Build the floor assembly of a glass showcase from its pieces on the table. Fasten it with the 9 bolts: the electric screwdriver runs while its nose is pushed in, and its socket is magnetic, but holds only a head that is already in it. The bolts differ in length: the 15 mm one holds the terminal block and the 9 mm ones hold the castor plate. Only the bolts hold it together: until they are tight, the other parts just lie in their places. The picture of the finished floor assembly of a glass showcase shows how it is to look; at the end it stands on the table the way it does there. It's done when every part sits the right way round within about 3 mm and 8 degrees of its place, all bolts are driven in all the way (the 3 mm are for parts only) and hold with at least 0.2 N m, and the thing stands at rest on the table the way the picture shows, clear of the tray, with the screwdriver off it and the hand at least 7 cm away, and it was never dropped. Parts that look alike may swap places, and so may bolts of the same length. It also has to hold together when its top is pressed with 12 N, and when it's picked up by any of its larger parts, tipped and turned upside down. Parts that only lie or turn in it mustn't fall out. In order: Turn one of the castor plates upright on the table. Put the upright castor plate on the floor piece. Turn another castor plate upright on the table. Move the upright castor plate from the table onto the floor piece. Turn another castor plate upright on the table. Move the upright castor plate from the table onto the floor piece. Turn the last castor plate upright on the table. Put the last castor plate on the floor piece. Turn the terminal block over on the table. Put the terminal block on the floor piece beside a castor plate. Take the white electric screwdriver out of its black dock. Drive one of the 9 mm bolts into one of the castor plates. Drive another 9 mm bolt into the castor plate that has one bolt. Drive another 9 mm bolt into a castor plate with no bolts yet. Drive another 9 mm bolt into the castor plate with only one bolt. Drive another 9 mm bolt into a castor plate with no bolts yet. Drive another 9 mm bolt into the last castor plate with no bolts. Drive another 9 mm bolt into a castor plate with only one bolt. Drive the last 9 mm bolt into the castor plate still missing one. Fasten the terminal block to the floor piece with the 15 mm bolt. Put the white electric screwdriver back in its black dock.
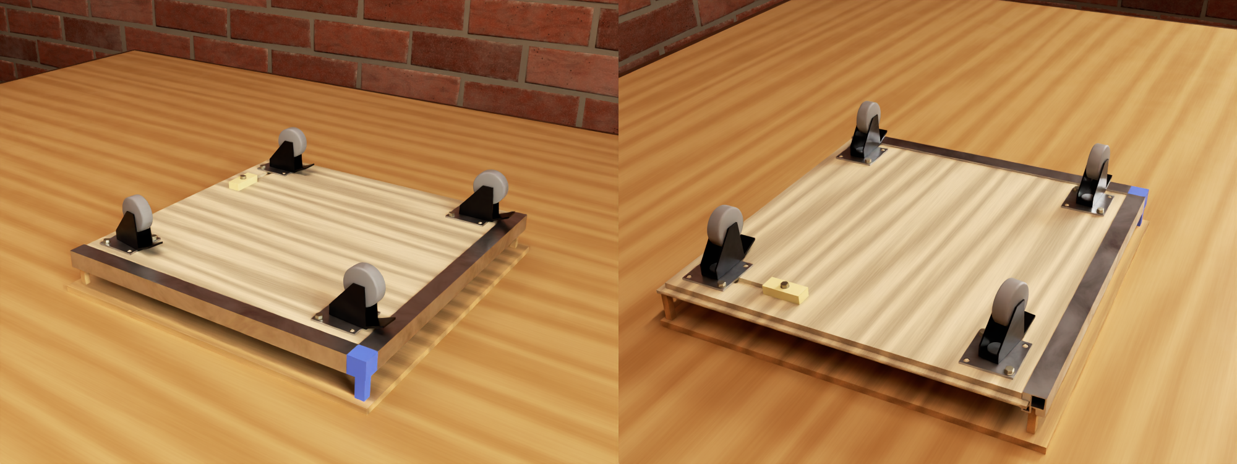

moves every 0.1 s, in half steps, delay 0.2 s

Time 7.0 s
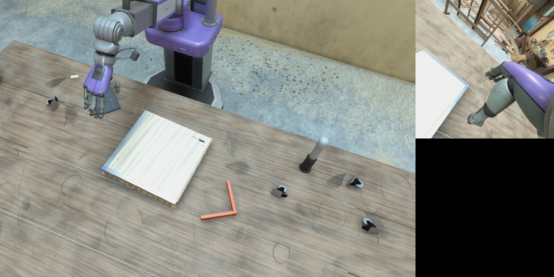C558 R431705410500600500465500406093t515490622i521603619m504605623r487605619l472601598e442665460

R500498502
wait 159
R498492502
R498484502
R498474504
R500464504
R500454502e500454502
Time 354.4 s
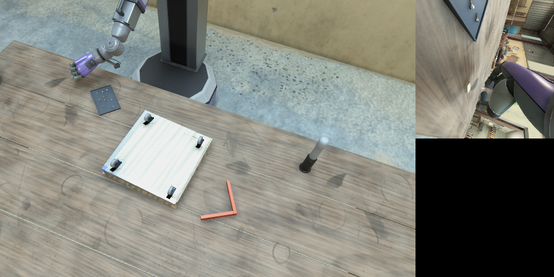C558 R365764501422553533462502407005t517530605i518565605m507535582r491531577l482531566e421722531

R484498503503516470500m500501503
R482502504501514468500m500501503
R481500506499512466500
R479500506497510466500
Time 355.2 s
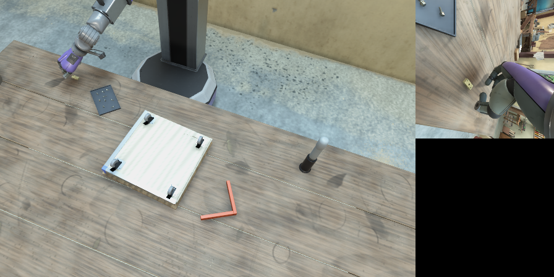C558 R359766503461582543452522415007t518530604i518566605m506536586r491532579l482532570e401708527

R481504508487504465500
R483502509485502465500
R483502509483500466500
R481502510480500470500
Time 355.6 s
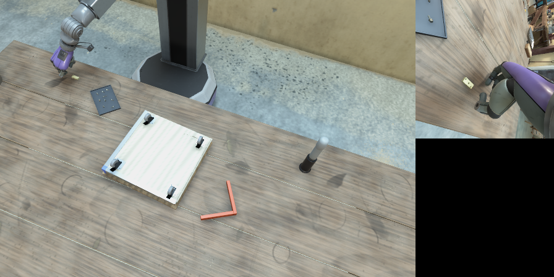C558 R356767504485592535457526414007t518530604i518566605m506536586r491532579l482532570e387705531

R481504510478500470500
R483502511478500472500
R483502511476500472500
R485504511472500474500
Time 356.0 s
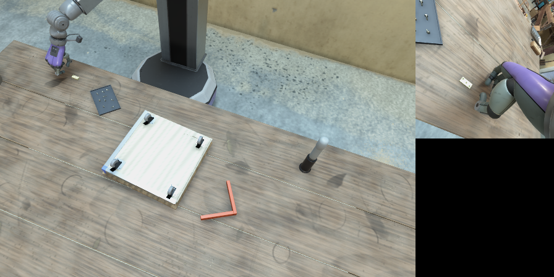C558 R353768506506598521462522410007t518530604i518566605m506536586r491532579l482532570e374706539

R485504511472500478500
R485504513472502480500
R485506511471502482500
R489504507477502488500
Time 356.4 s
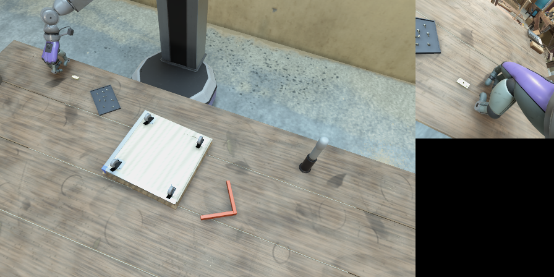C558 R350769507523597501465509407007t518530604i518566605m506536586r491532579l482532570e364710549

R494502505485500493500
R498502504492500495500
R500500502
R502498500
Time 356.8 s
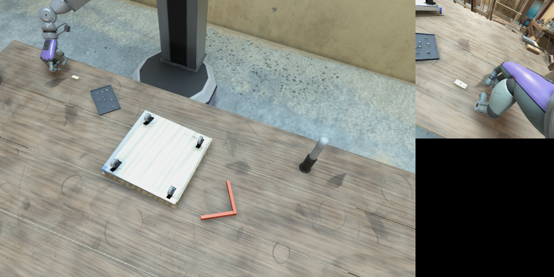C558 R349769508529595489465500406007t518530604i518566605m506536586r491532579l482532570e360714554

hold
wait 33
R504500500
R512502497500502500500
R523504492500504500500
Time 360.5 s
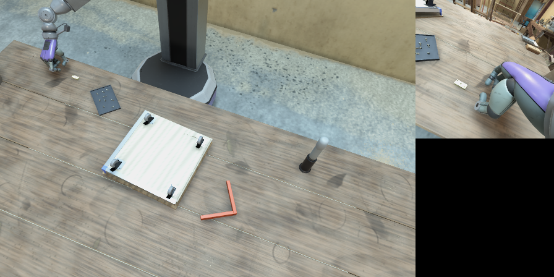C558 R349769508529595489465500406007t518530604i518566605m506536586r491532579l482532570e360714554

R535508487500506500500
R539512485500506500500
R535518487500506500500
R527522490
